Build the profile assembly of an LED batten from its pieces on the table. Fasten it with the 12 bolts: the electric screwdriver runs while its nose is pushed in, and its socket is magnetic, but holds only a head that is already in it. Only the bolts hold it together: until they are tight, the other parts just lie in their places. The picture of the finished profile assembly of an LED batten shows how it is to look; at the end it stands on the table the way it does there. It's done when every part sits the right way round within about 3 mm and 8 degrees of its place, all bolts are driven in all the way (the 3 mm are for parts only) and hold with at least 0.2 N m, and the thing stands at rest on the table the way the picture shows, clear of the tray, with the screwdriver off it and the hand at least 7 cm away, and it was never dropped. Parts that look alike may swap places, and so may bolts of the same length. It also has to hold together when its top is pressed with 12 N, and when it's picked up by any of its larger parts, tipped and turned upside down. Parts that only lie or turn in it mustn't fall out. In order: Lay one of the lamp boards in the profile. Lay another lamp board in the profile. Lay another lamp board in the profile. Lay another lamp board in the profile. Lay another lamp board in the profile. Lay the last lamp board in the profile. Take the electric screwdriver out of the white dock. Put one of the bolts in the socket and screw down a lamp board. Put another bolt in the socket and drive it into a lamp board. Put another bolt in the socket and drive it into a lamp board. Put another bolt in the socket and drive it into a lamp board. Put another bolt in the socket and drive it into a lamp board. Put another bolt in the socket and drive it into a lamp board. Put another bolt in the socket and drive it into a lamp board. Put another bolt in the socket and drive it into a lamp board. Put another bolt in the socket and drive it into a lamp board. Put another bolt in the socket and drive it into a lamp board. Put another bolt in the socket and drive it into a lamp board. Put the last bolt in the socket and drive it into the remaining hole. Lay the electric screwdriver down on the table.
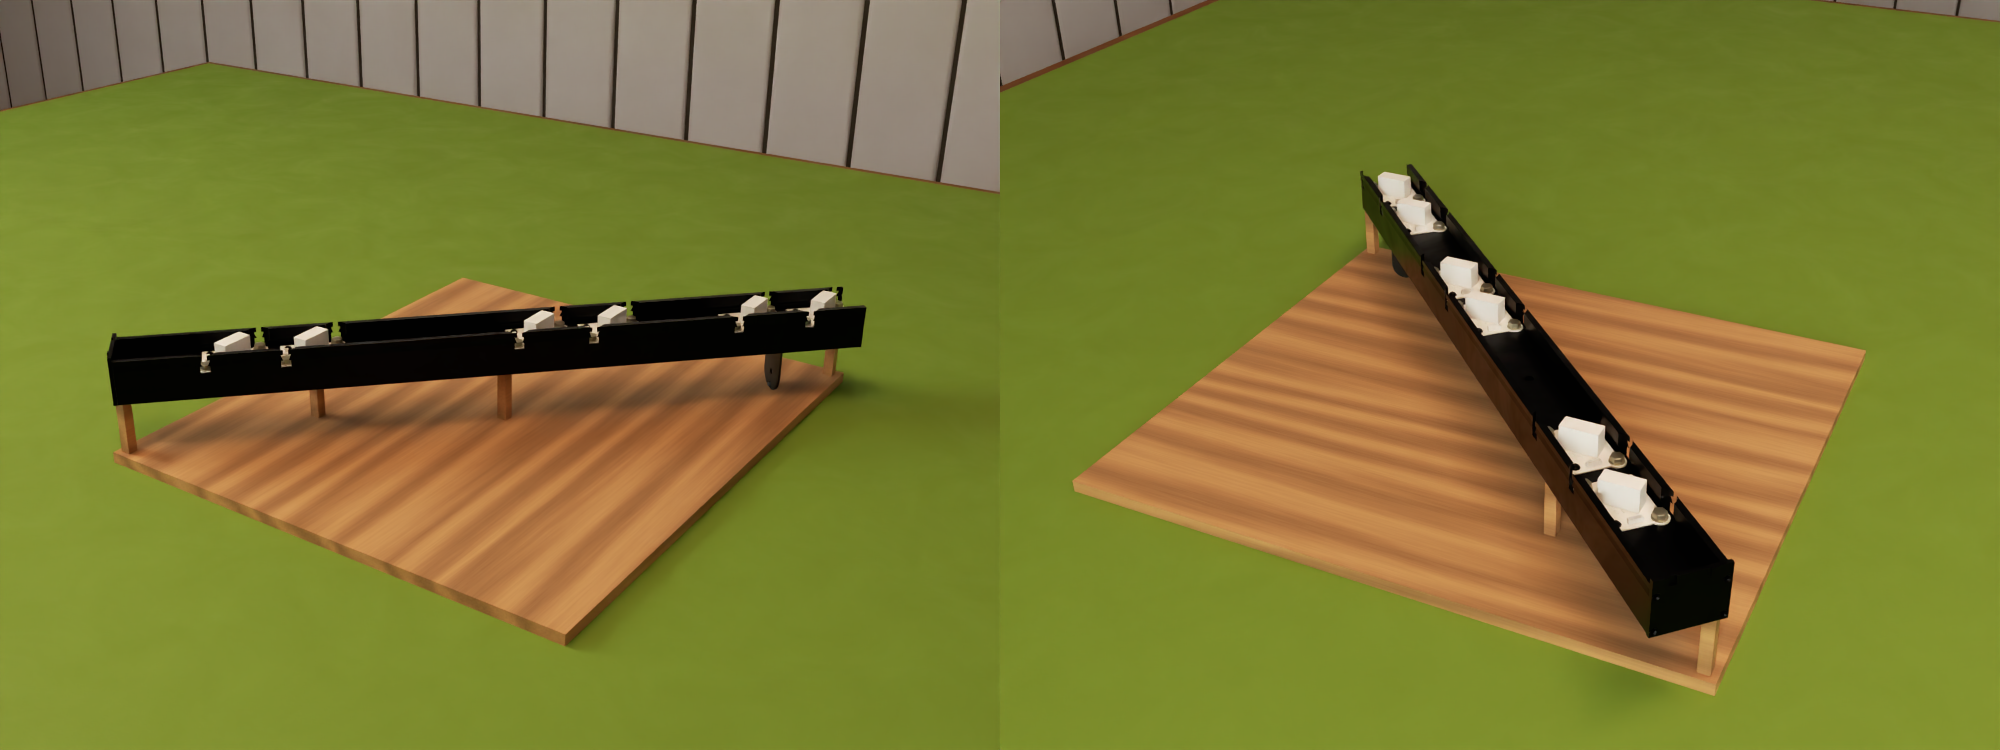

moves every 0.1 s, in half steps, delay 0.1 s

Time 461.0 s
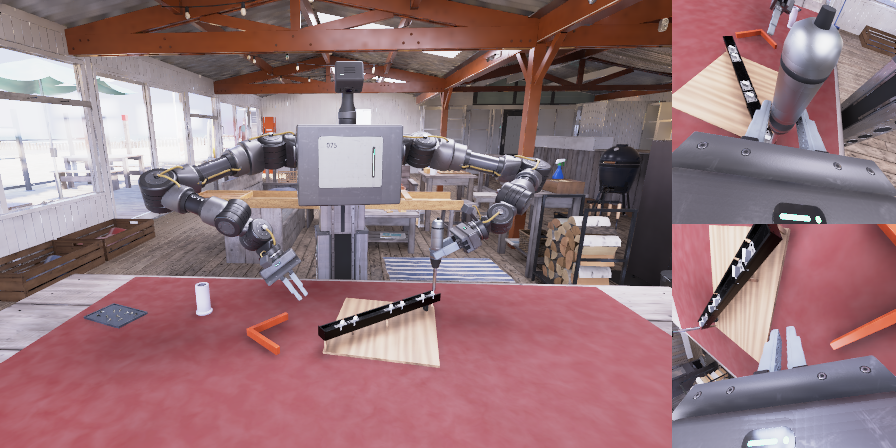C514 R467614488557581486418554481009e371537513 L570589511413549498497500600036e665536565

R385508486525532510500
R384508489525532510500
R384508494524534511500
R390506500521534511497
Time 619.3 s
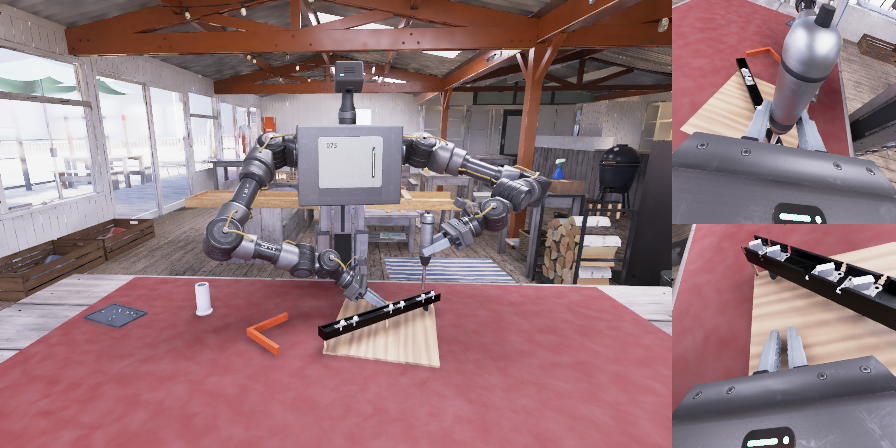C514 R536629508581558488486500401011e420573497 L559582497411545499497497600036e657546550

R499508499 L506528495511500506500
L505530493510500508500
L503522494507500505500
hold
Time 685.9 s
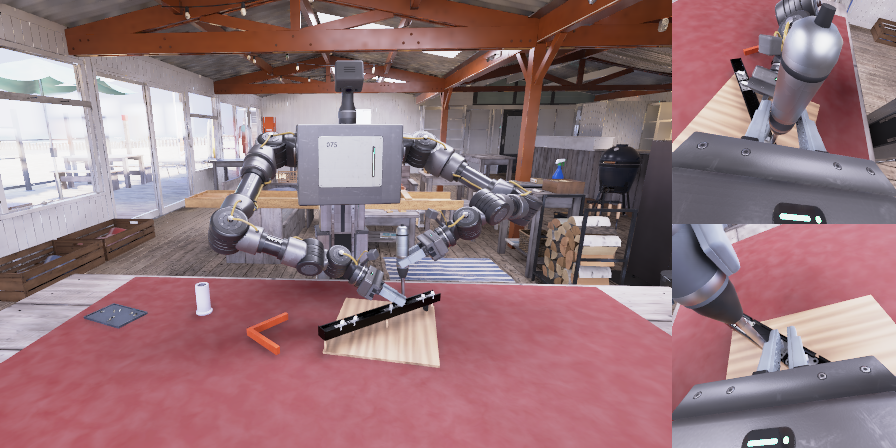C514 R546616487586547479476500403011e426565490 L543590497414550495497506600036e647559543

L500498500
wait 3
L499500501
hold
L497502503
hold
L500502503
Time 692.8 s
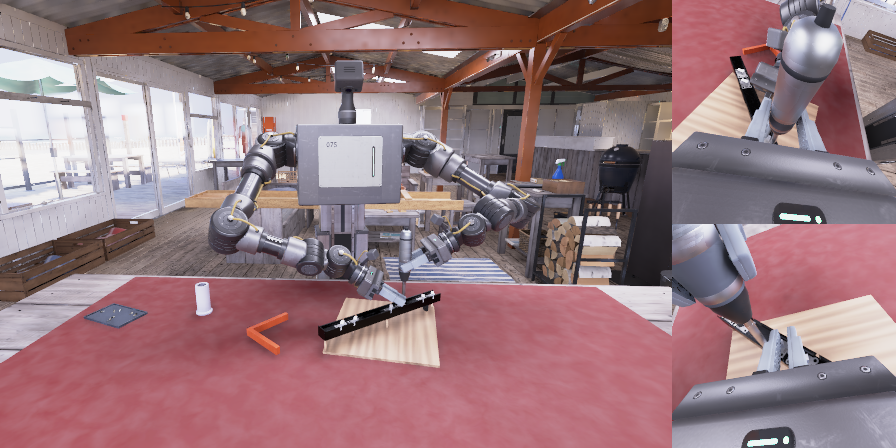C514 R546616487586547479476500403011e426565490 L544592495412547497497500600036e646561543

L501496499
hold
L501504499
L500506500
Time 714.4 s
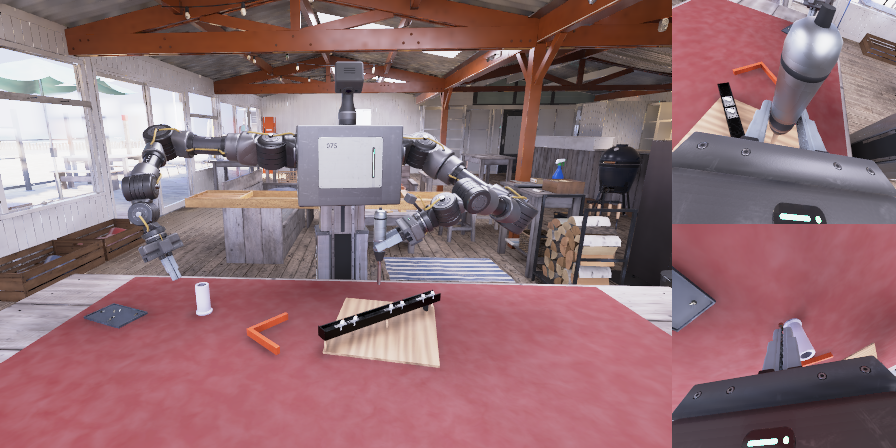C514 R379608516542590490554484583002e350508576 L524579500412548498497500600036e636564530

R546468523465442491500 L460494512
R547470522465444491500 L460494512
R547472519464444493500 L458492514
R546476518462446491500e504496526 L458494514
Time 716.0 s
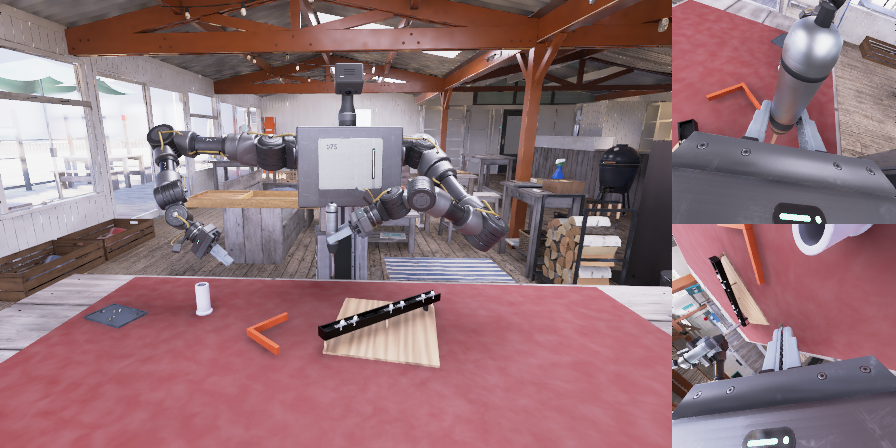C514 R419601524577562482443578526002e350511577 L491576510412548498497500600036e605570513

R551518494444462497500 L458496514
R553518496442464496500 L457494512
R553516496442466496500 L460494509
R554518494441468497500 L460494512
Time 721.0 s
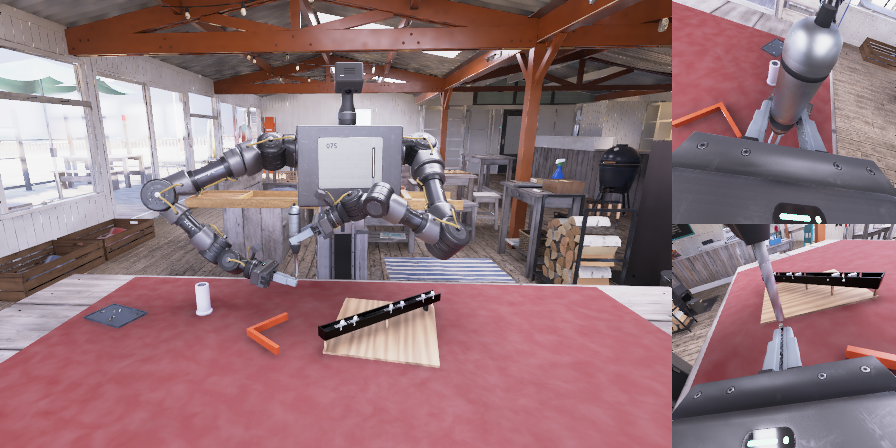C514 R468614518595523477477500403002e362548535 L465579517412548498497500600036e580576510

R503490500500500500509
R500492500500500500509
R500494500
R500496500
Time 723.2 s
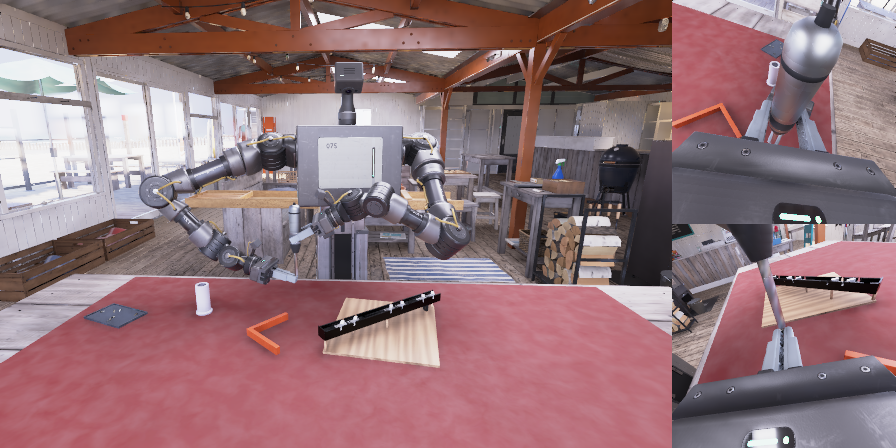C514 R468611517595523477477500403003e361546535 L465578517412547498497500600036e580576510

R504492499494500470500
R504488499493502466500
R503486500493502471500
R501488501
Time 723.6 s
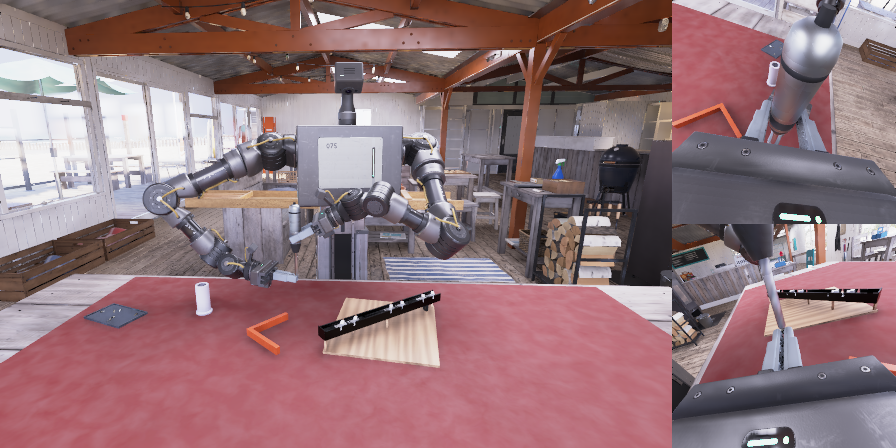C514 R469610517597504476476501403003e364554535 L465578517412547498497500600036e580576510

R501490501
hold
R500500500
R500504500
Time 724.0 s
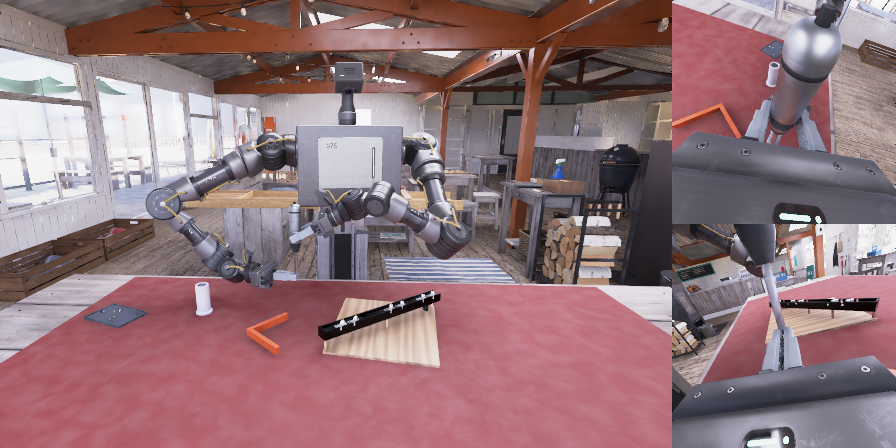C514 R469609517597500476476500403003e364554535 L465578517412547498497499600036e580576510

R500506500
hold
hold
hold
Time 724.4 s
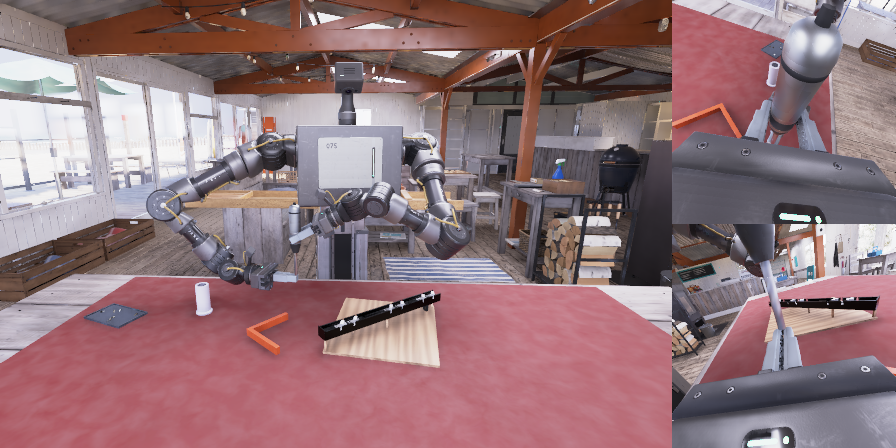C514 R469610517597500476476500403002e365555535 L465578517412547498497499600036e580576510

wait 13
R501498501
hold
hold
hold
R500500500500498500514
R500500500500498500509
L500498500
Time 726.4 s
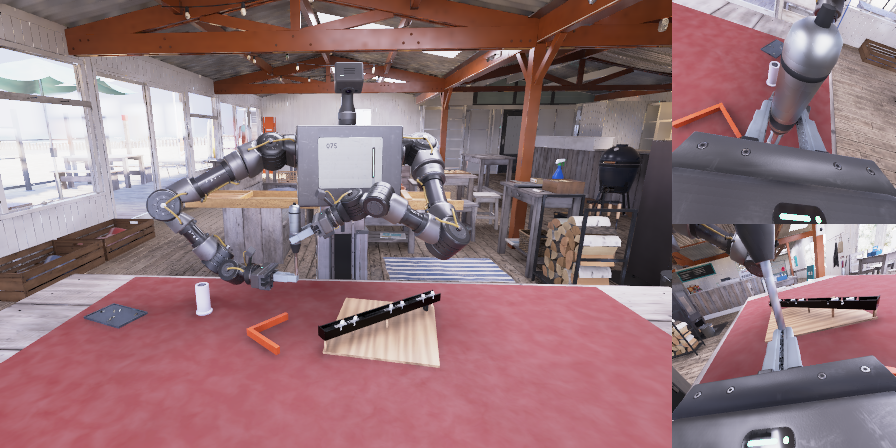C514 R469610517597500477477500403008e365555535 L465578517412547498497500600036e580576510

hold
R494500503 L501492501
R486500505 L501484501
R473500506 L501476501
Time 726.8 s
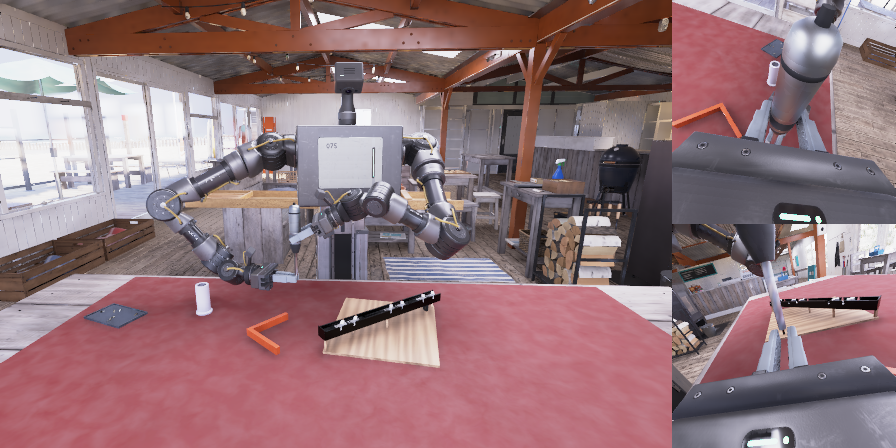C514 R468610517597500477477500403011e364555536 L465578517412547498497500600036e580575509

R461500508 L499474501
R464500508 L500480500
L500488500
R496500501
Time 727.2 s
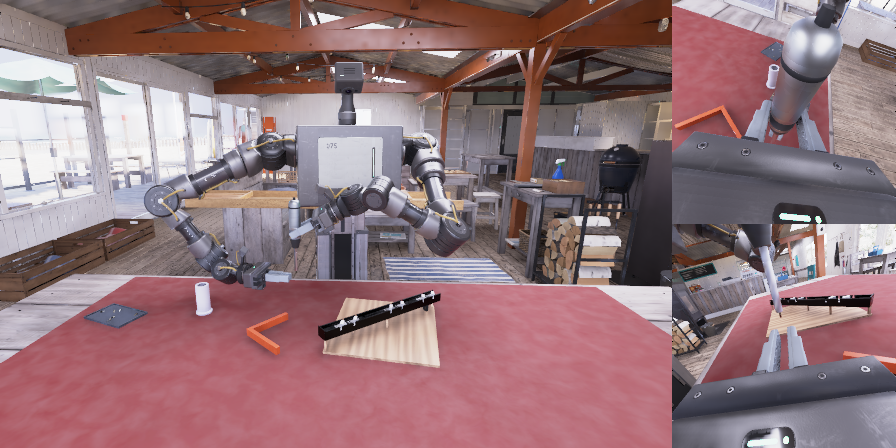C514 R461610519597500477477500403011e362552538 L465574517412547498497500600036e579572507

hold
R501500501
hold
hold
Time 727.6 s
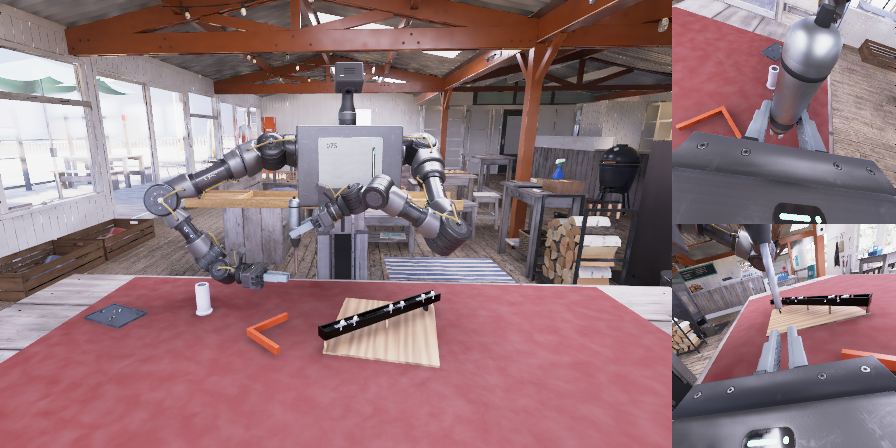C514 R461610519597500477477500403011e362552538 L465574517412547498497500600036e579572507

hold
hold
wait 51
R497500500 L507498499
R487502504500500503500 L524500494
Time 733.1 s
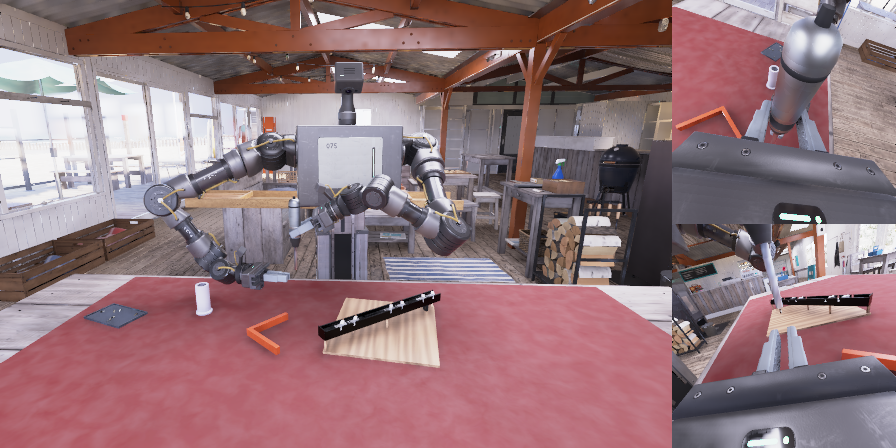C514 R461610519597500477477500403011e362552538 L465574517412547498497500600036e579572507

R493504507501500507500 L546502485
R531508502502498514500 L572504475
R575510491503498521500e517508463 L589506470
R601514484504496526500 L601508465
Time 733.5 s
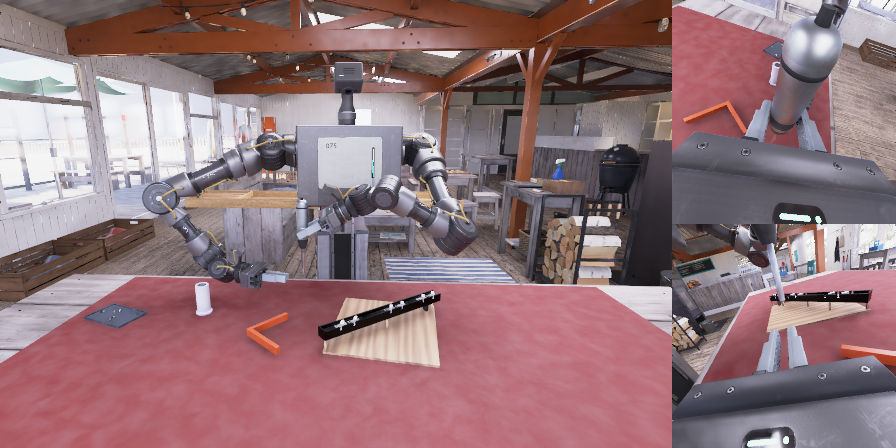C514 R464611519597506478477500403011e363551536 L475575514412547498497500600036e593572509

R607516484506496527500 L605508464
R607516484506496527500 L605508464
R606514485504496526500 L602506467
R606514485504496526500e572536424 L601506465
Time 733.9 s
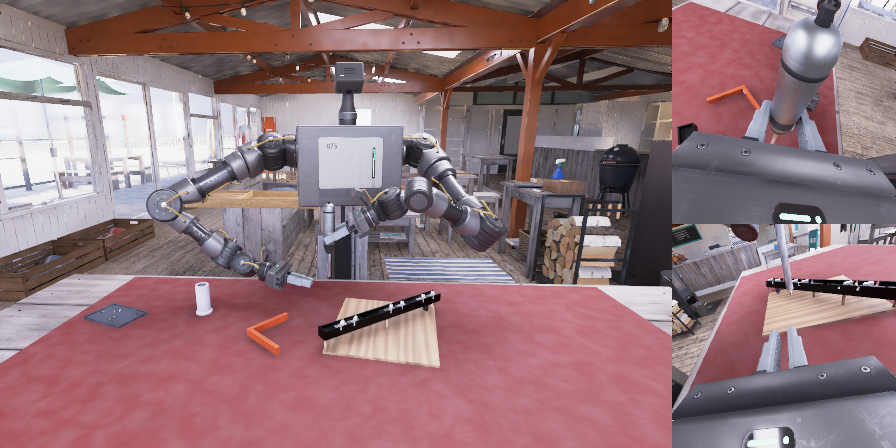C514 R485614516595524480480499402011e372558524 L495577506412547498497500600036e614569516

R607514484506496527500 L602504464
R607514484506498527500 L605506461
R603514485504498526500 L604508463
R604514487504496526500e615514412 L602508464
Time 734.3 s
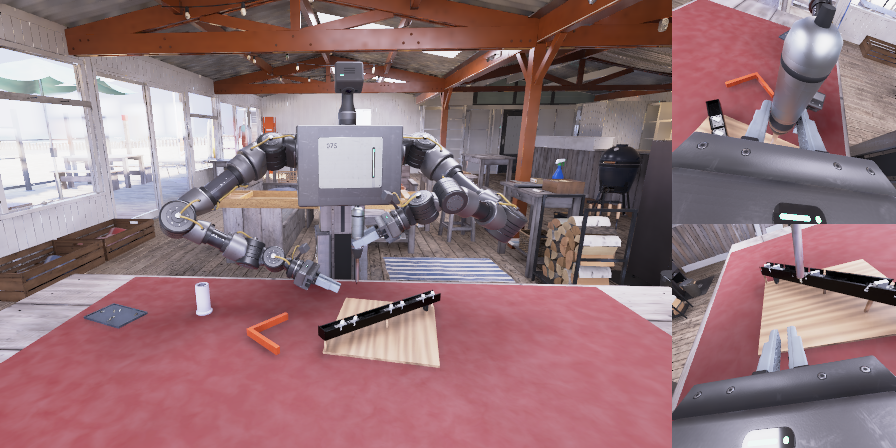C514 R506617512590541484482500402011e390565508 L516578499412547498497500600036e632565526

R600516485504496526500 L598508465
R596520483503498524500 L595508465
R584524486503498521500 L586510470
R563528492 L566512478
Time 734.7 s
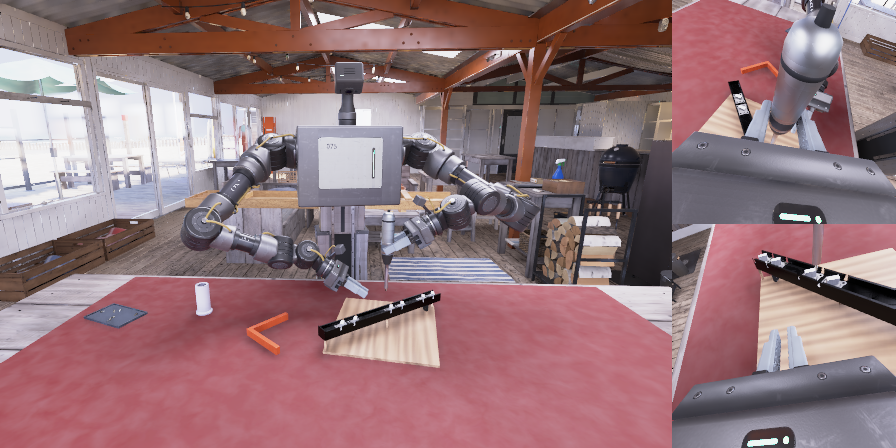C514 R526621509582556487485499401011e414565493 L536580492412547498497500600036e643559535

R543530496 L545516487
R524528500 L522518494
R514518498 L506516497
hold
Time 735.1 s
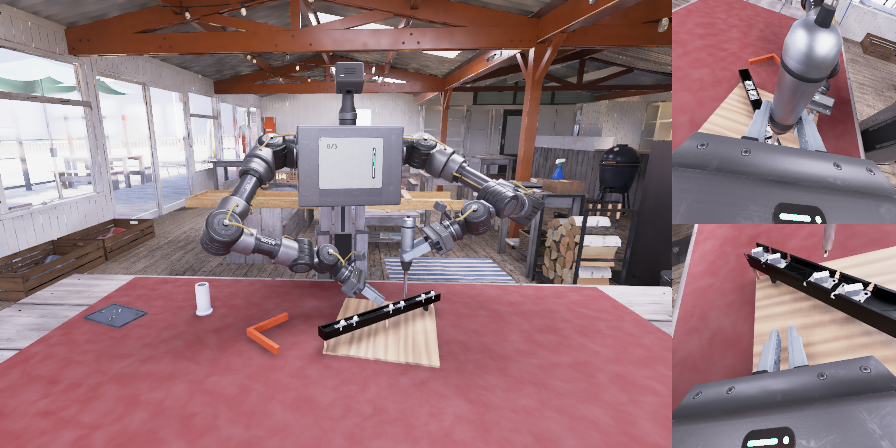C514 R535627508580559488485500401011e421568492 L544583489412547498497500600036e646558538

R503502500
hold
hold
hold
hold
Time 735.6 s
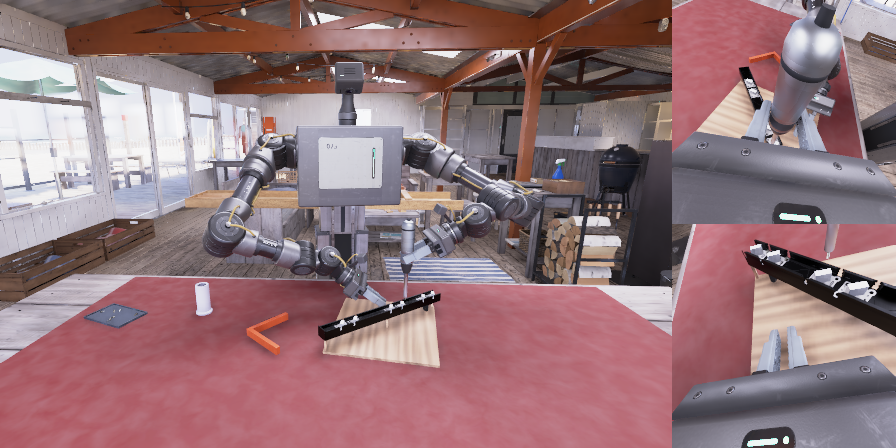C514 R535627508580559488485500401011e422568492 L544584489412547498497500600036e645559538

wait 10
R500502500
R500504500
R500506500
R499506501
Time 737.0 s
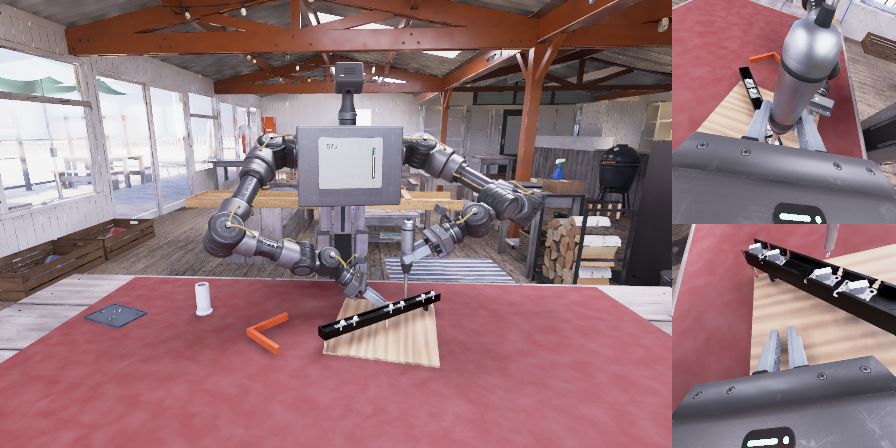C514 R535628508580559488485500401011e422568493 L544584489412547498497500600036e645559538

R499506501
R500506500
R500508500
R501506501
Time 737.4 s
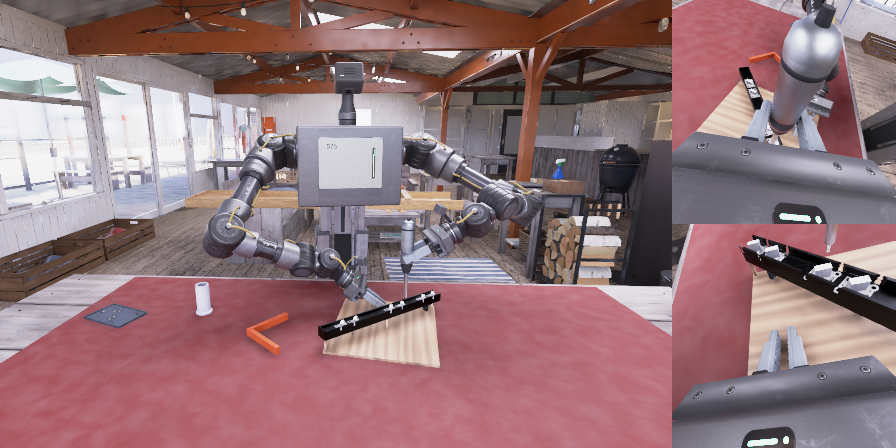C514 R535629508580559488485500401011e422569493 L544584489412547498497500600036e645558538

R500506503
hold
hold
hold
Re485524525
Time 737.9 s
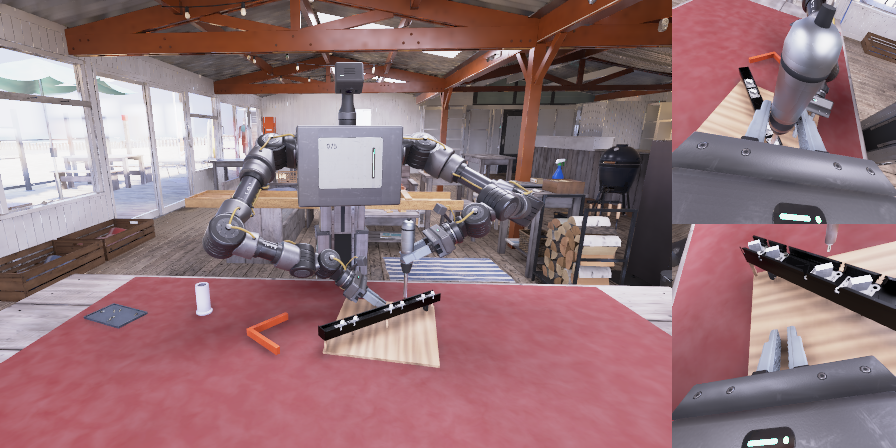C514 R535629508581558488485500401011e422570493 L544584489412547498497500600036e645559538

hold
R497508500
hold
hold
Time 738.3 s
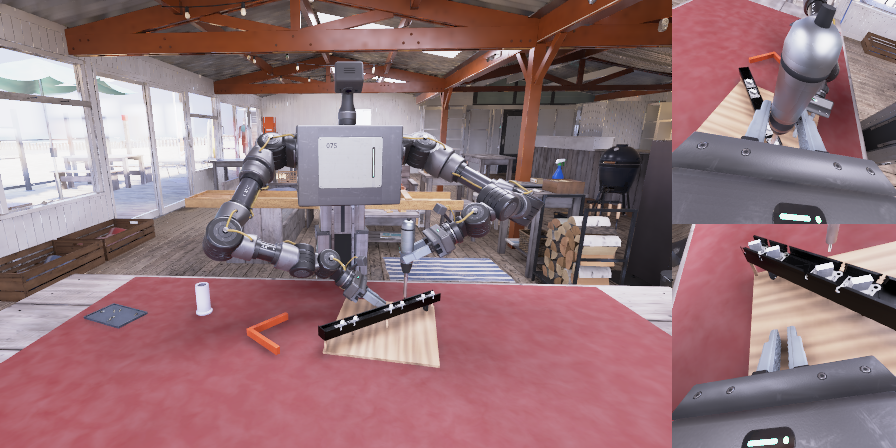C514 R535629508581558488485500401011e420572497 L544584489412547498497500600036e645558538

hold
R499506501
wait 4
R497506500
hold
hold
hold
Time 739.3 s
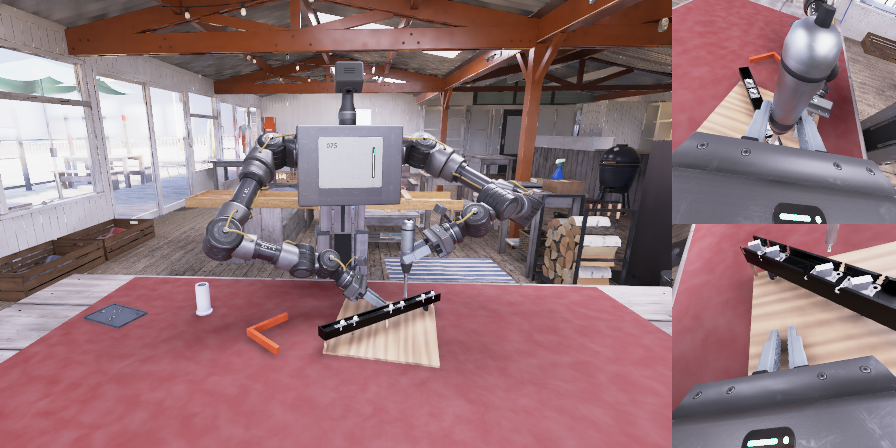C514 R535629508581558488485500401011e420572497 L544584489412547498497500600036e645558538

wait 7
L499500499
L493506493501500501500
L488510484506500503500
L490512480508500506500
R499508501 L493512480510500508500
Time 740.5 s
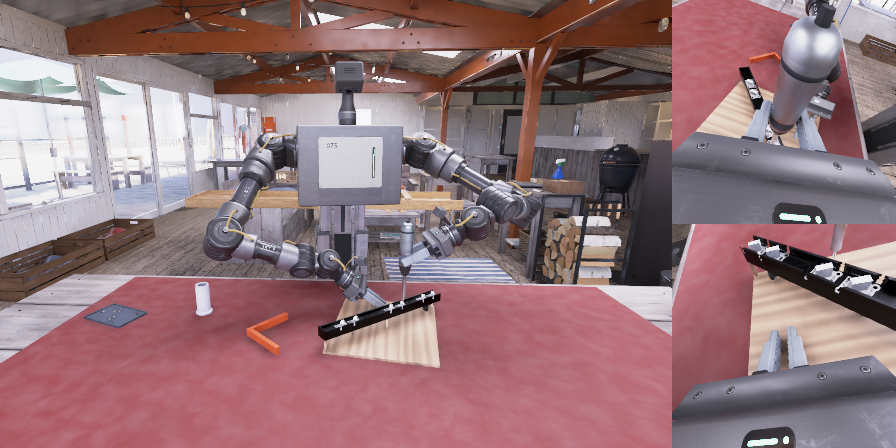C514 R535629508581558488485500401011e420572497 L542586487411545499497496600036e643560536

L499514484508500506500
R499506501 L502512490507500505500
hold
hold
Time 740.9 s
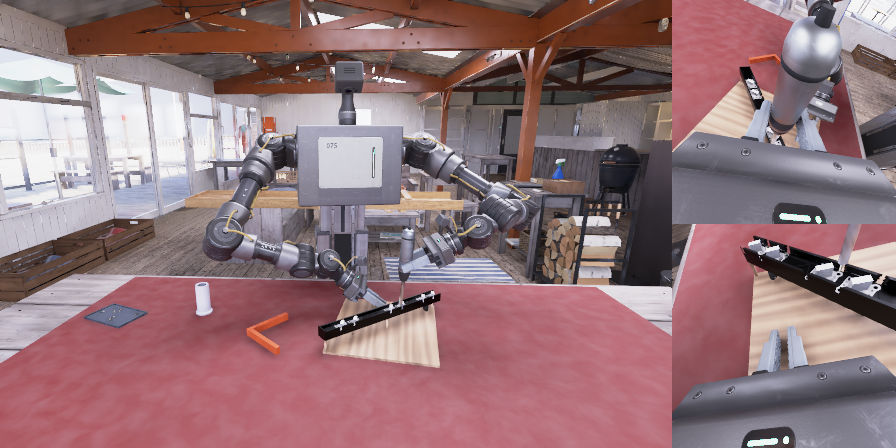C514 R535629508581558488485500401011e420573497 L542588484409542501498492600036e641561535

L501498501501500501500
hold
hold
hold
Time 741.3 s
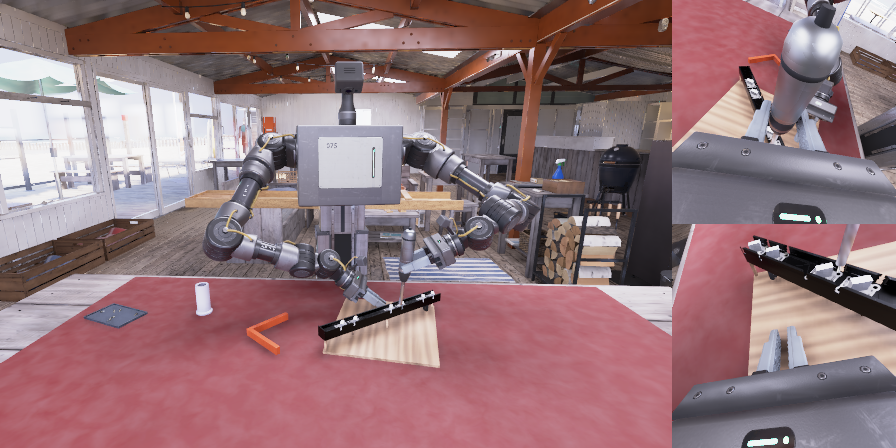C514 R535629508581558488485500401011e420573497 L542588485409542502498491600036e641561535

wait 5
L500502497
L500504497
L502504496
L503502497
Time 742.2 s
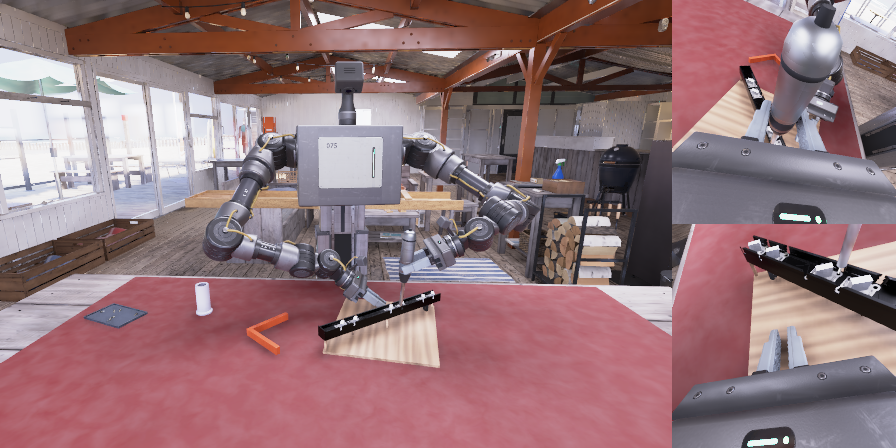C514 R535629508581558488485500401011e420573497 L542589484409542502498491600036e641562535

L504500496
hold
L502500496
R499508501
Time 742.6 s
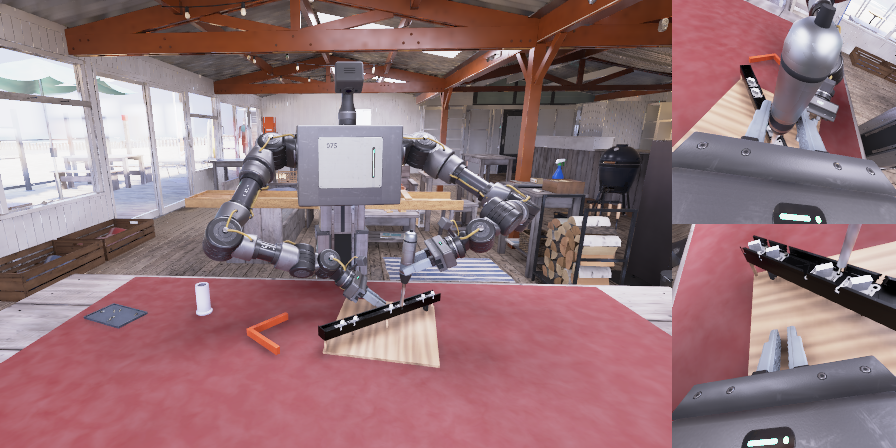C514 R535629508581558488485500401011e420573497 L543589484409542502498490599036e641561534

hold
L501500499
L500500500
R499508499 L498500504496500498500
L494500511493500495500
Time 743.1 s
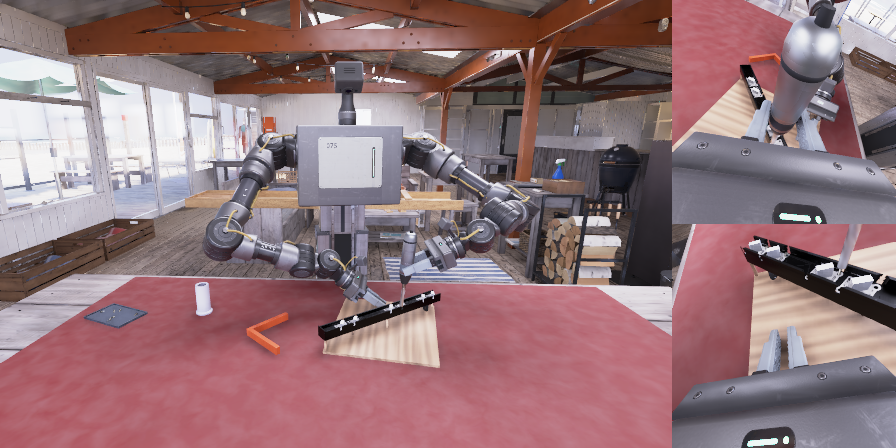C514 R535629508581558488485500401011e420573497 L543590484409542502498490600036e641562535

L492500512492500494500
L494500511
L497498503
R497506500 L501498499
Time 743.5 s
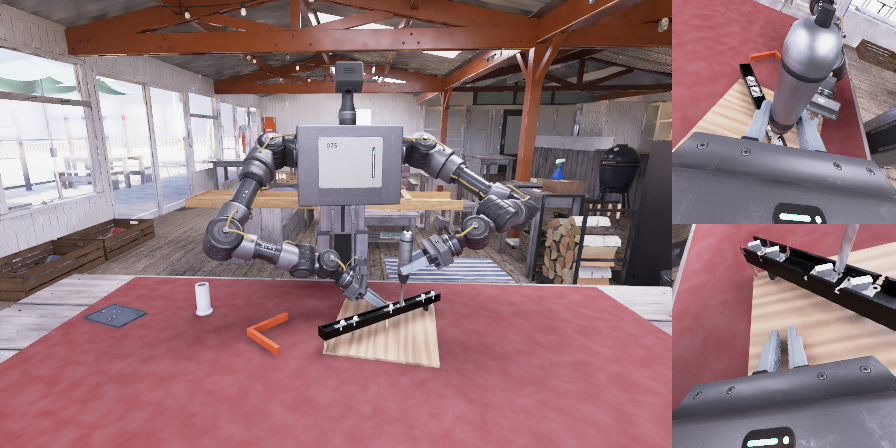C514 R536629508581558488485500401011e420573497 L542590486411545500497495600036e642562535

hold
hold
R499508501
hold
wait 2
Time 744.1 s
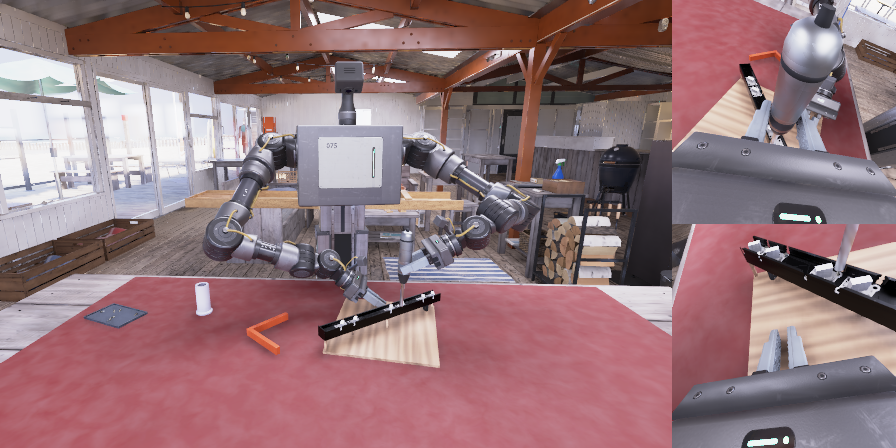C514 R535629508581558488485500401011e420573497 L542590485411545500498495600036e642561535

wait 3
L500498497
hold
hold
L501500499
hold
L503498497
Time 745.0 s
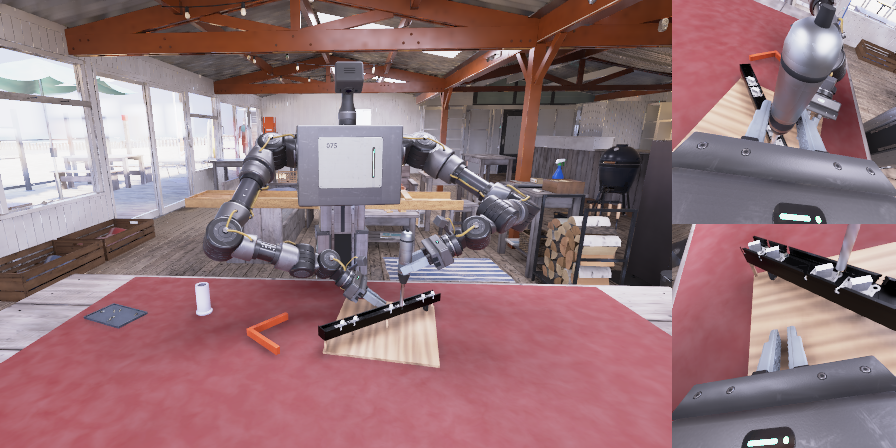C514 R535629508581558488485500401011e420573497 L542590485410545500498494600036e641561535

L503498497
hold
L500500500
hold
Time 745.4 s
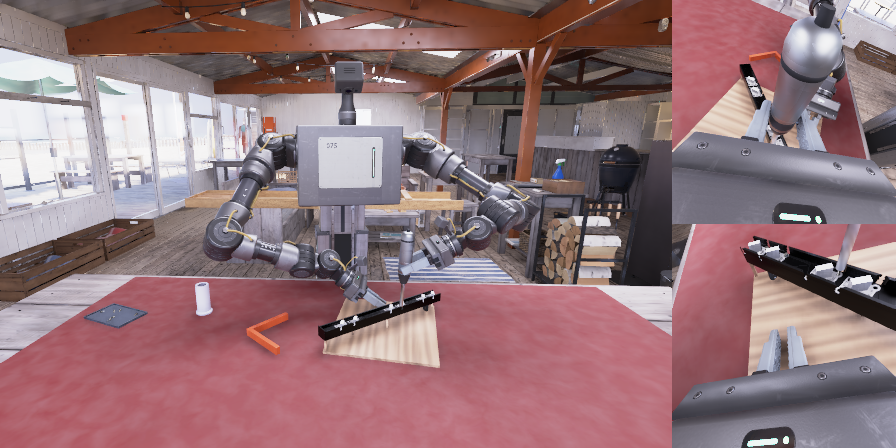C514 R535629508581558488485500401011e420573497 L542590485410544501498494600036e641561535

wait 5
L501498499
L503500497
L502502496
L502504496
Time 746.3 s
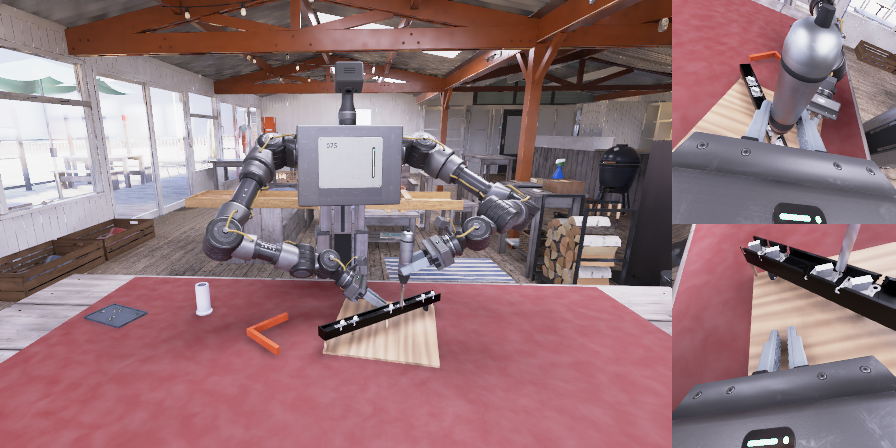C514 R535629508581558488485500401011e420573497 L542590485410544501498494600036e641562535

hold
L501502499496500498500
L500502503493498498500
L497502506490498495500
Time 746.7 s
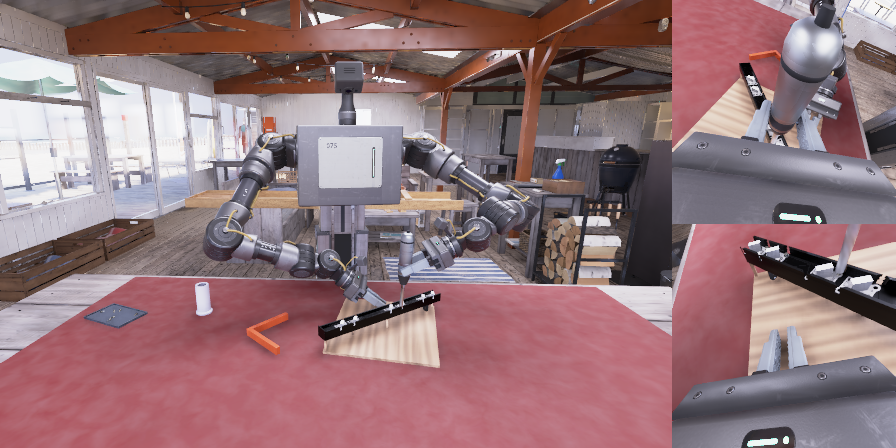C514 R535629508581558488485500401011e420573497 L542591485410545500498495600036e641562535

L494500508490500495500
L494500508492500494500
hold
hold
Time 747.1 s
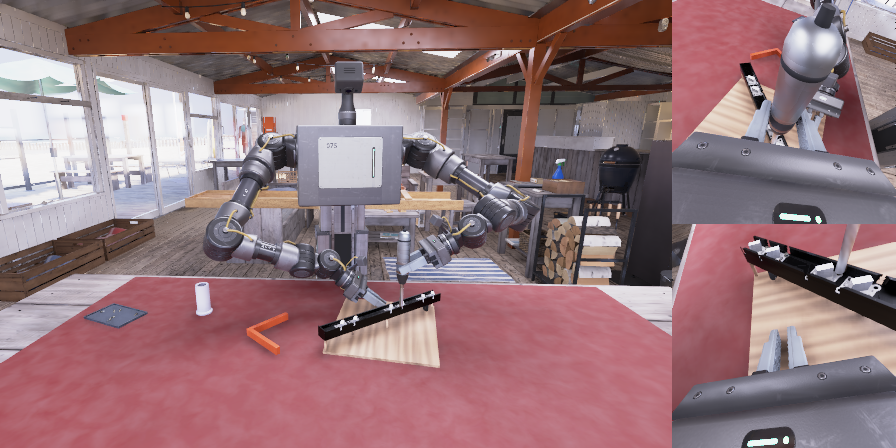C514 R535629508581558488485500401011e420573497 L541591487412548497497500600036e642562536

R497506500
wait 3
R499508501
hold
L500502500
L501504499
hold
R499508499 L501506499
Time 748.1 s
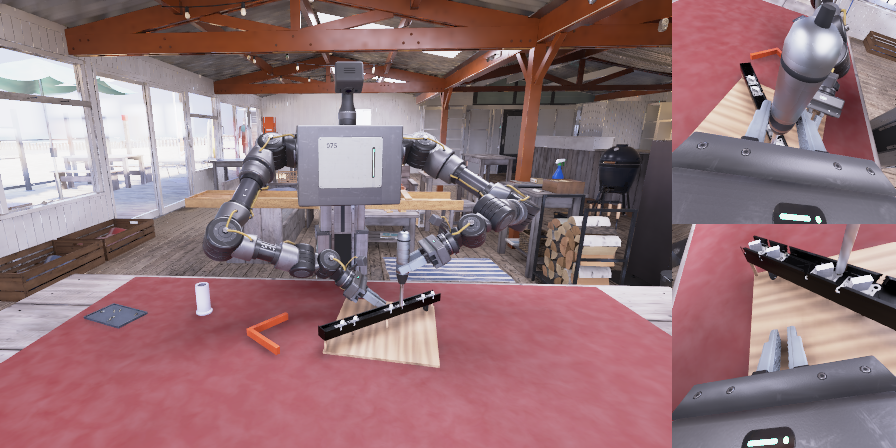C514 R535629508581558488485500401011e420573497 L541591487412547497497500600036e642562536

hold
hold
hold
L500506500
hold
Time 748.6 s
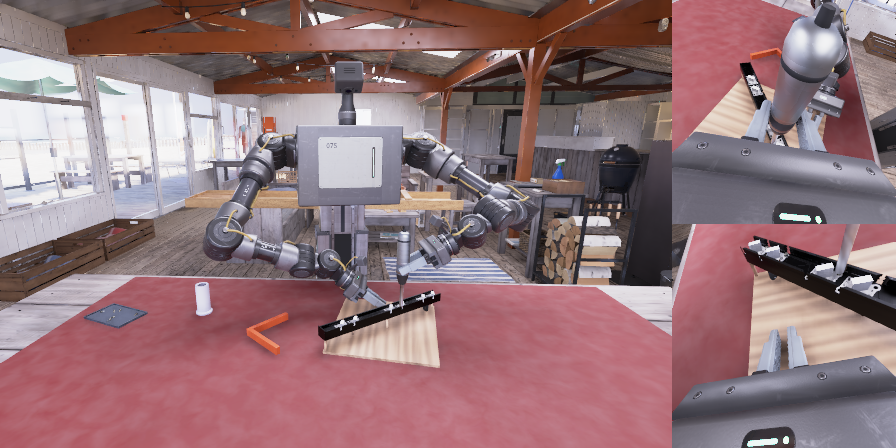C514 R535629508581558488485500401011e420573497 L541591487412547497497500600036e642562536

hold
L501506499
hold
hold
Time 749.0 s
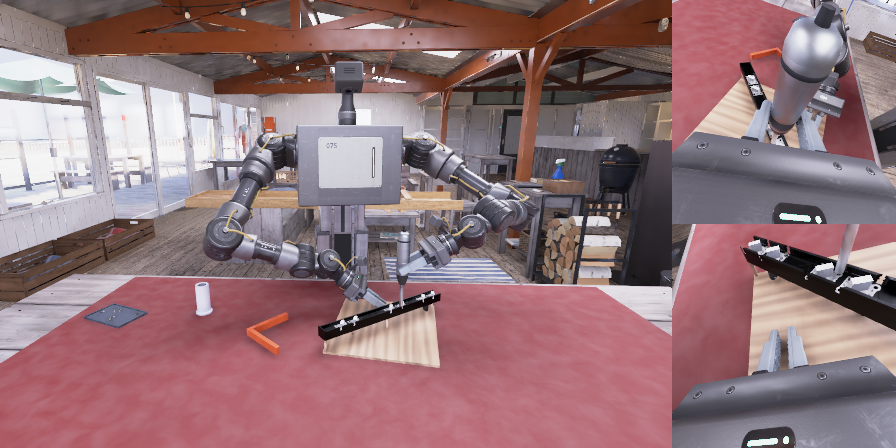C514 R535629508581558488485500401011e420573497 L541591487412547497497500600036e642562536

hold
L500506500
hold
hold
